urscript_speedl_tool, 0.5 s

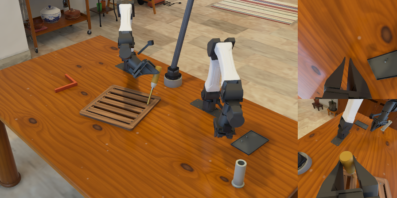R 31 846 1587, 74 57 -36, -18 -35 -92, 31. L 276 974 1244, -19 98 -1, 98 19 1, 12. Camera 1026, -1 54 84, 100 2 0

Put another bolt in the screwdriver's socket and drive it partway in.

speedl(in_tool([0.000, 0.000, 0.000, 0.00, 0.00, 0.00]), a=5) # right
rq_move(183) # right
speedl(in_tool([0.005, 0.201, -0.032, -0.33, 0.00, 0.10]), a=5) # left
rq_move(212) # left
